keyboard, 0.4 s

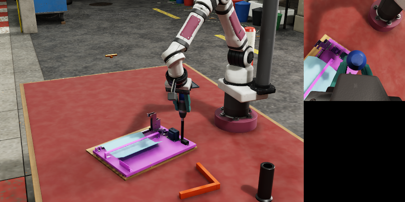R 100 539 1230, 17 88 44, 93 1 -37, 29. Camera 1456, -1 38 92, 100 2 0

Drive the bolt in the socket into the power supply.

> a2 w1 x29
